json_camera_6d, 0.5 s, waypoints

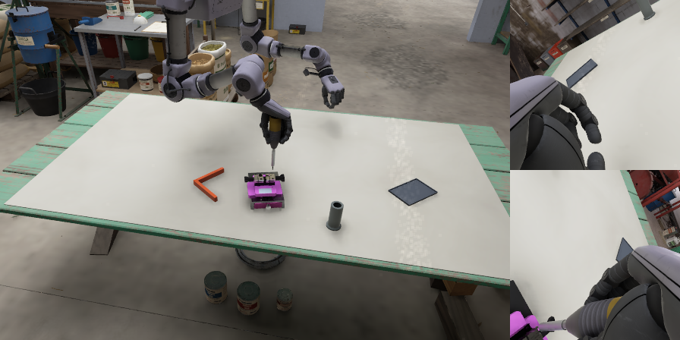R 64 -99 1189, -1 95 32, 91 -13 40, 25, tips 14 25 124, 22 67 125, 5 64 125, -12 60 122, -31 61 110. L 328 -271 1613, 6 89 44, -41 -39 83, 1, tips 16 -34 109, 22 -58 110, 5 -43 74, -11 -40 66, -27 -38 59. Base. Camera 827, 1 -82 -58
{"right": {"position": [0.064, -0.099, 1.189], "rotation": [-0.418, -0.295, 0.859, 0.908, -0.130, 0.397], "gripper": 0.025, "thumb": [0.014, 0.025, 0.124], "index": [0.022, 0.067, 0.125], "middle": [0.005, 0.064, 0.125], "ring": [-0.012, 0.060, 0.122], "little": [-0.031, 0.061, 0.110]}, "left": {"position": [0.328, -0.271, 1.613], "rotation": [-0.912, 0.226, -0.341, -0.406, -0.385, 0.829], "gripper": 0.001, "thumb": [0.016, -0.034, 0.109], "index": [0.022, -0.058, 0.110], "middle": [0.005, -0.043, 0.074], "ring": [-0.011, -0.040, 0.066], "little": [-0.027, -0.038, 0.059]}, "base": [0.000, 0.000, 0.000]}

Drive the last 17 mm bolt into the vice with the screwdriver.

{"right": {"position": [0.065, -0.090, 1.196], "rotation": [-0.418, -0.295, 0.859, 0.908, -0.129, 0.398], "gripper": 0.011, "thumb": [0.019, 0.063, 0.108], "index": [0.020, 0.043, 0.116], "middle": [0.005, 0.054, 0.121], "ring": [-0.012, 0.061, 0.122], "little": [-0.031, 0.062, 0.110]}, "left": {"position": [0.328, -0.270, 1.613], "rotation": [-0.912, 0.226, -0.341, -0.406, -0.385, 0.829], "gripper": 0.001, "thumb": [0.016, -0.034, 0.109], "index": [0.022, -0.058, 0.110], "middle": [0.005, -0.043, 0.074], "ring": [-0.011, -0.040, 0.066], "little": [-0.027, -0.038, 0.059]}, "base": [0.000, 0.000, 0.000]}
